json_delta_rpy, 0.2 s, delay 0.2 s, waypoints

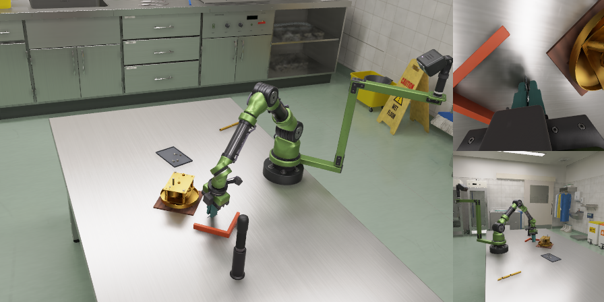R 401 -158 20, -19 -17 -97, -39 -89 24, 8. Camera 1715 333 1079, -82 -28 -50, -36 93 7

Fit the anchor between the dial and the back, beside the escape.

{"arm": {"position": {"x": 1.5, "y": -0.6, "z": -1.0}, "rotation": {"roll": 0.5, "pitch": -0.3, "yaw": -0.5}, "grip": 0.09}}
